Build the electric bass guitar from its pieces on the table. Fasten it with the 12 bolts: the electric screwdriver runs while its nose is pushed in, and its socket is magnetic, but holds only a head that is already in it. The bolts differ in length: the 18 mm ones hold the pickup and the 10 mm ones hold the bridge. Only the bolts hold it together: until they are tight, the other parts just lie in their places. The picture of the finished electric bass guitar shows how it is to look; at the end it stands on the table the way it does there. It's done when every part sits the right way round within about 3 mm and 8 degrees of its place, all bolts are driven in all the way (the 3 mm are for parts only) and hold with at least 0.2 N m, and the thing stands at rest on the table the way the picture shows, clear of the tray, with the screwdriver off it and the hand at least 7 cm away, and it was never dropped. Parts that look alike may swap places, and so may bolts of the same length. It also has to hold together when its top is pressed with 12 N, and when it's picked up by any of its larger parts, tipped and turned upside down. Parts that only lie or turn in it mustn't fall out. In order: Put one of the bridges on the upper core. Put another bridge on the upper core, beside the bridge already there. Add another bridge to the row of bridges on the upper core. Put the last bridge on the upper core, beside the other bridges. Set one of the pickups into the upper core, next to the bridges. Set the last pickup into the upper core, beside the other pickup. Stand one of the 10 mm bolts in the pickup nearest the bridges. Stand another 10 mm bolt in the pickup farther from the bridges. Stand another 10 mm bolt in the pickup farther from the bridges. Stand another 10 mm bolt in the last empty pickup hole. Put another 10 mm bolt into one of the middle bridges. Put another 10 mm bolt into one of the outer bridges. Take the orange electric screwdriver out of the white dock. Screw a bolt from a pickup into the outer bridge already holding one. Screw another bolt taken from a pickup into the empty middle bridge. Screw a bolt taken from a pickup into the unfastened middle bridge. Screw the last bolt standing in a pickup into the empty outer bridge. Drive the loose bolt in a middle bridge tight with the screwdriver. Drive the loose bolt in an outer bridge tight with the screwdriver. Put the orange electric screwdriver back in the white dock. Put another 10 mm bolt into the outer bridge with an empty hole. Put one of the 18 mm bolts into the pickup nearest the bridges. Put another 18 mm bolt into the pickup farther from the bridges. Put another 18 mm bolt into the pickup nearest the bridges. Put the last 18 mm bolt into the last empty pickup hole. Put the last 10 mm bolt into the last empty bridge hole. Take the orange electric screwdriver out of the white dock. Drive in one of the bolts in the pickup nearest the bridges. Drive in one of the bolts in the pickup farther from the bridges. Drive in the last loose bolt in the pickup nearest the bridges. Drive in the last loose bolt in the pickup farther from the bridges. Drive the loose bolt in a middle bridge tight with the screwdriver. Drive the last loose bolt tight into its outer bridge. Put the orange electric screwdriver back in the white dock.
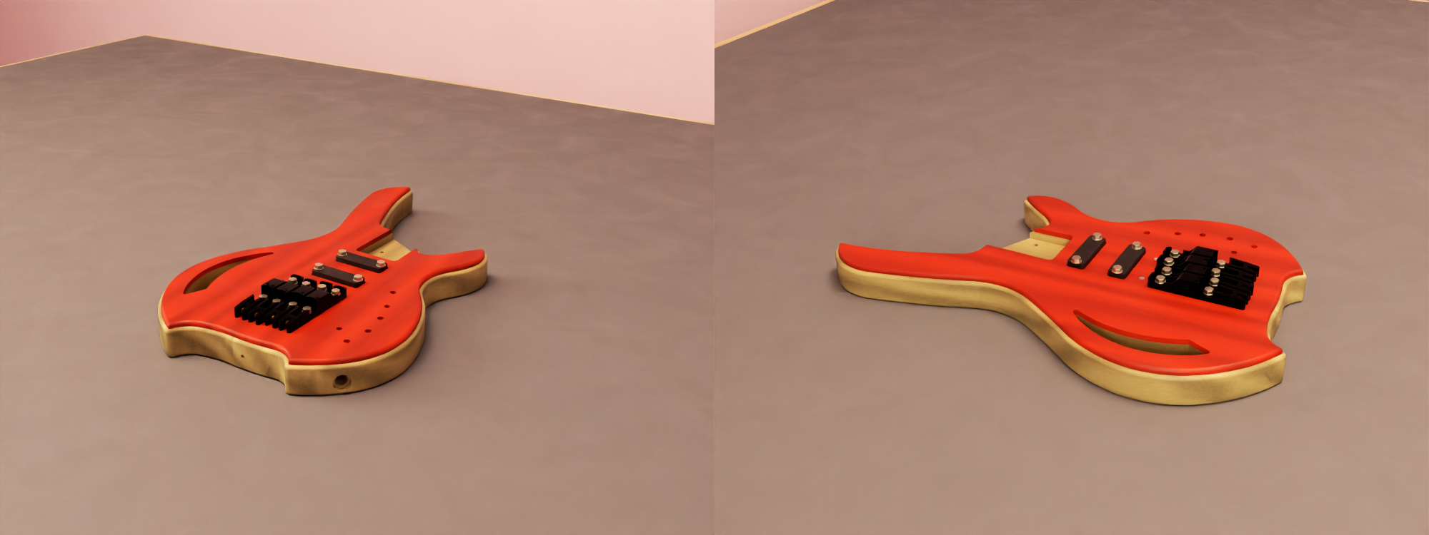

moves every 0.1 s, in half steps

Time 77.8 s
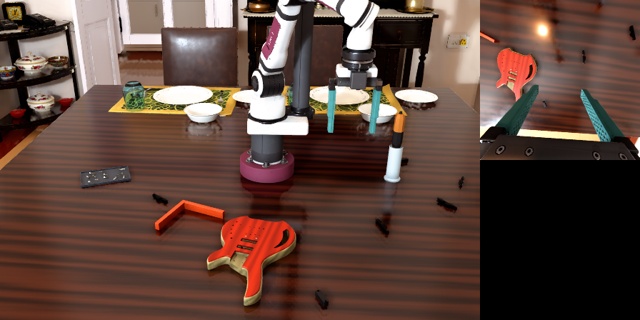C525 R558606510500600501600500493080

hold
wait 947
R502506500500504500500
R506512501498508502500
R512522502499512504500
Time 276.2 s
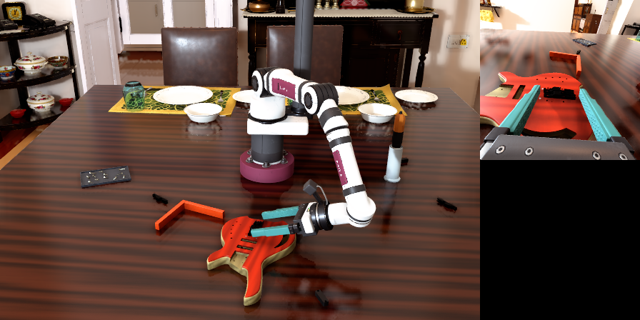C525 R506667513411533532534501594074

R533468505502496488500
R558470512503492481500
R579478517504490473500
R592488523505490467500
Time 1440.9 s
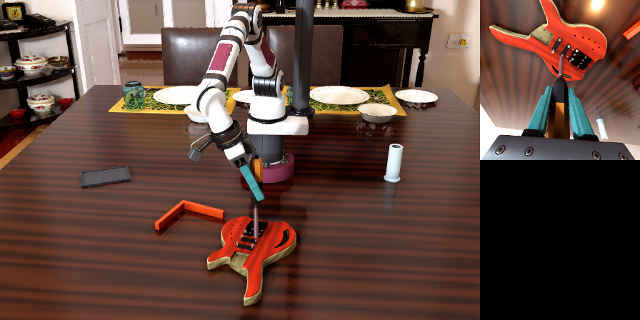C525 R508639499541591505488500599027

hold
R500498500500502500500
hold
hold
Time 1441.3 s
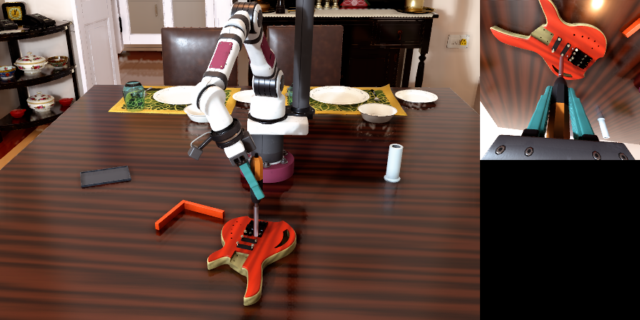C525 R508638499541591505489500599027

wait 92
R497496494
R496494488
R493496479
R492498473
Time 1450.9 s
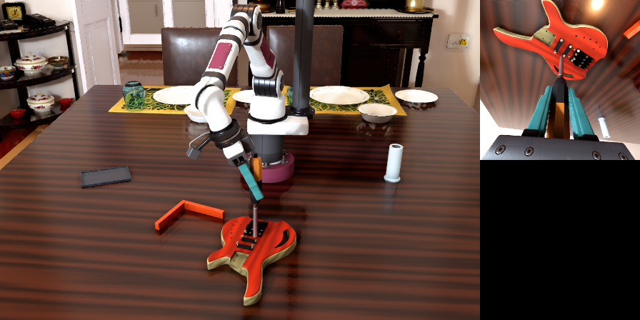C525 R507638498541591505489499599027

R492500475
R495502479
R496504486
R497506494
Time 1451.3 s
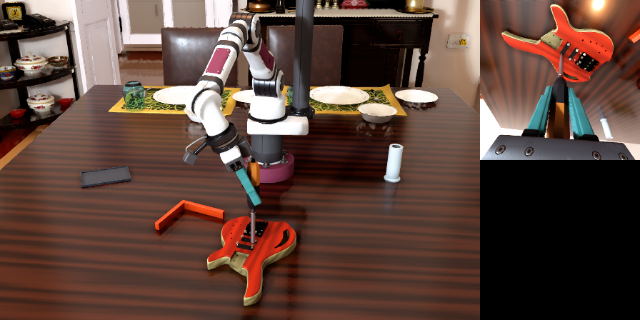C525 R506638493541591505489499599027

R500506498
R500506500
R500506500
R500508502
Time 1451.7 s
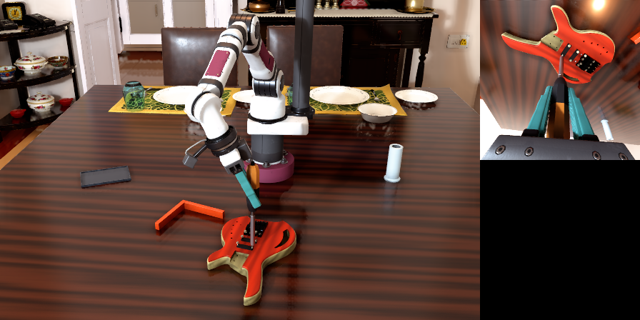C525 R505640492541591505489500599027

R500508502
R498510502
hold
hold
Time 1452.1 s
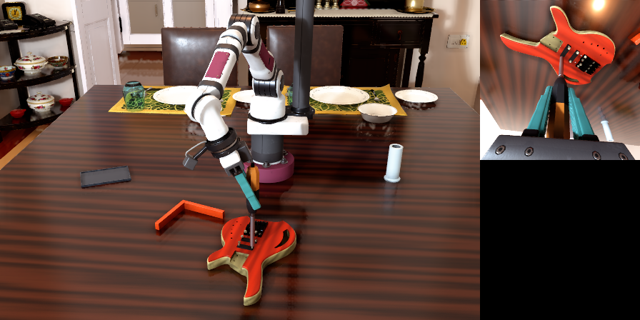C525 R505641492541591505489500599027

hold
R500504500
hold
R498504502
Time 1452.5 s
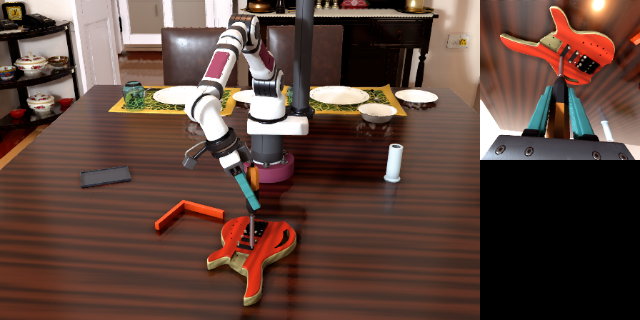C525 R505641492541591505489499599027

R498502500
R500498500
R500498500
hold
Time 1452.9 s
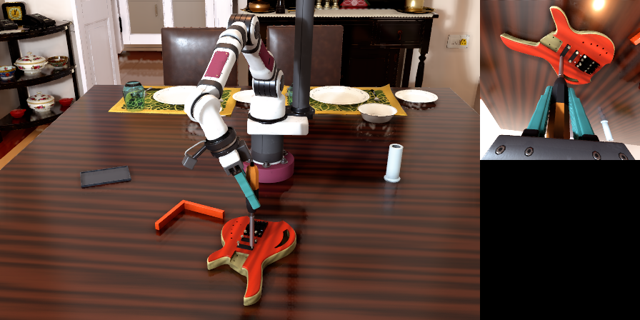C525 R505641493541591505489500599027

hold
hold
hold
hold
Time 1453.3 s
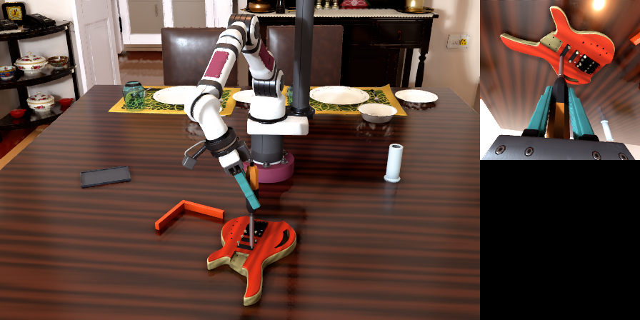C525 R505641493541591505489500599027

hold
hold
hold
hold
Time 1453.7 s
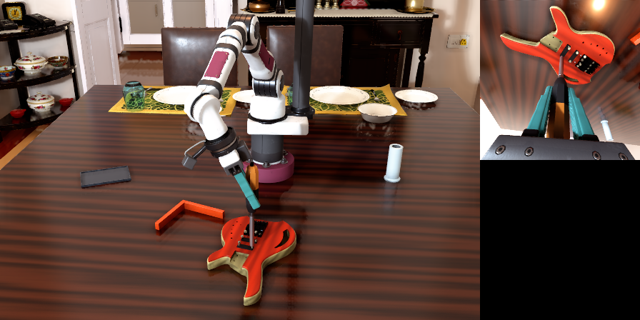C525 R505641493541591505489500599027

hold
hold
hold
hold
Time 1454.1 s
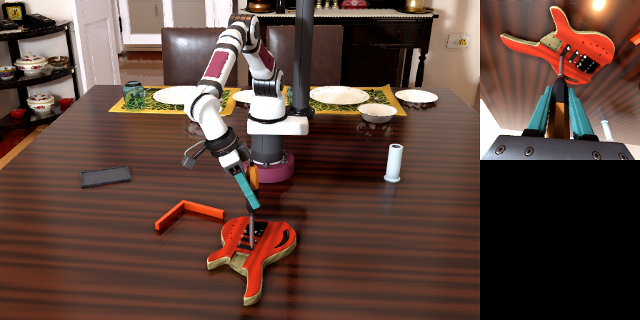C525 R505641493541591505489500599027

hold
hold
hold
hold
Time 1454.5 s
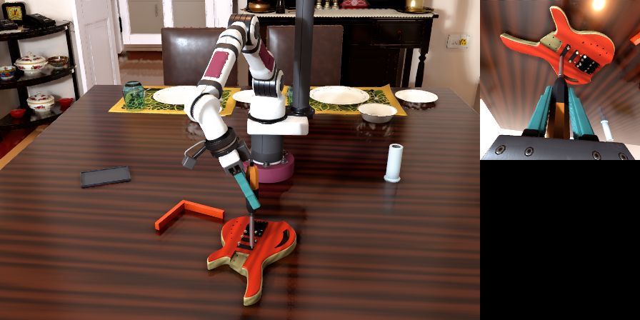C525 R505641493541591505489500599027

hold
hold
hold
hold
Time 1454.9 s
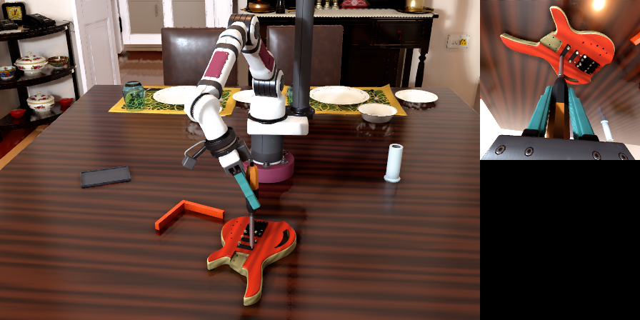C525 R505641493541591505489500599027

hold
hold
hold
hold
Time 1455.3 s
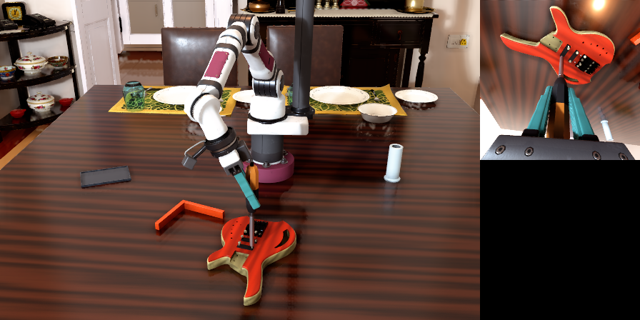C525 R505641493541591505489500599027

hold
hold
hold
hold
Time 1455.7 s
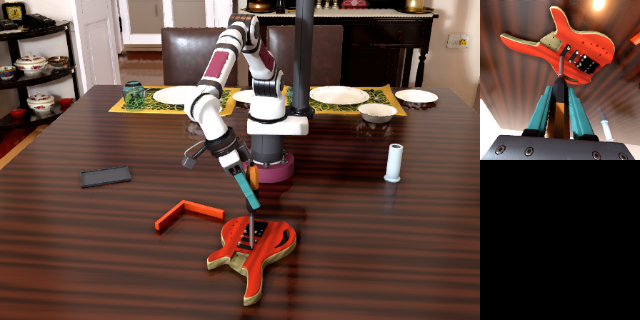C525 R505641493541591505489500599027

hold
hold
hold
hold
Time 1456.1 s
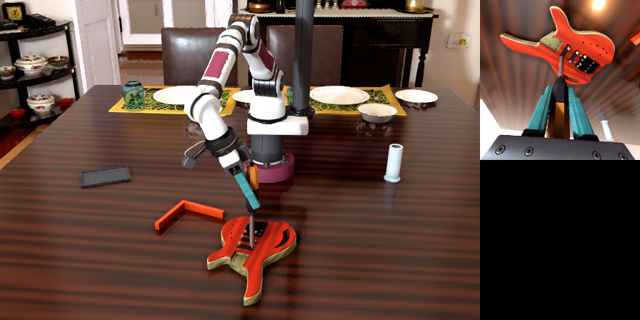C525 R505641493541591505489500599027

hold
hold
hold
hold
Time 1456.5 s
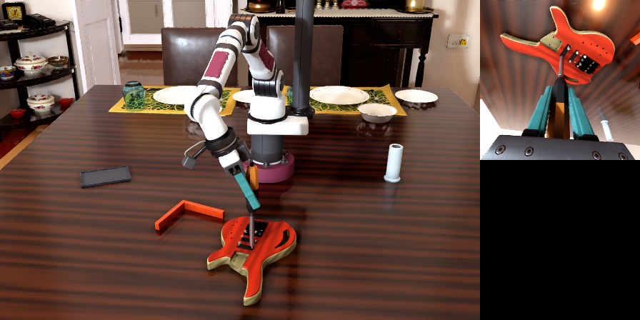C525 R505641493541591505489500599027

hold
hold
hold
hold
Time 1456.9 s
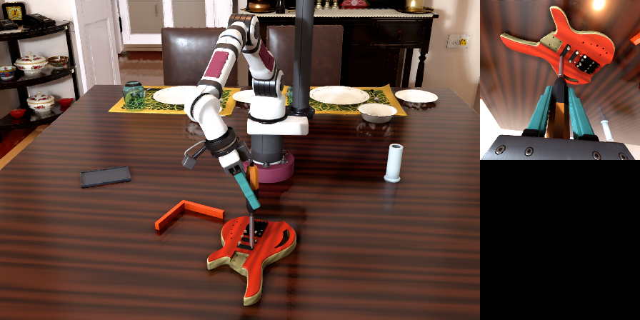C525 R505641493541591505489500599027

hold
hold
R500502500
R500504500
R500510500
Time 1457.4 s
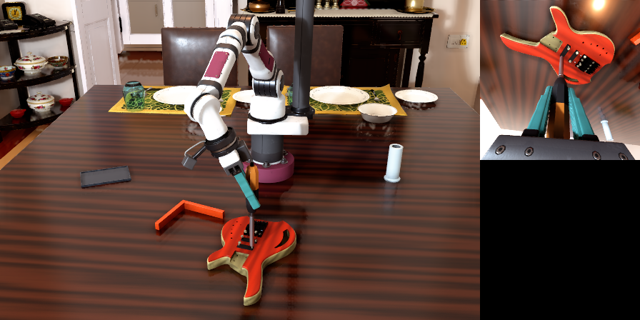C525 R505641493541591505489500599027

R500512500
R500510500
hold
hold
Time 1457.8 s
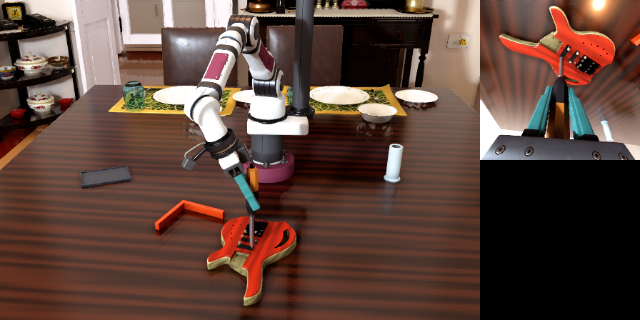C525 R505642493542591505489499599027

hold
hold
R500508500
hold
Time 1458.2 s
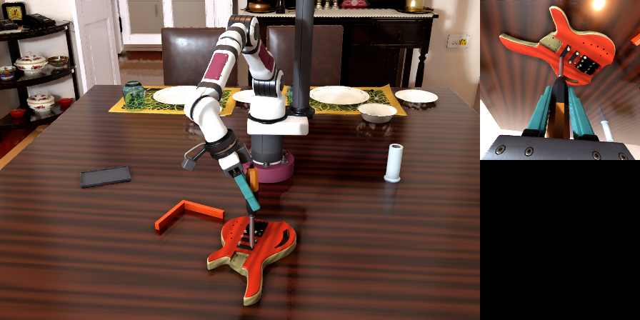C525 R505642493542591505489499599027

hold
hold
hold
hold
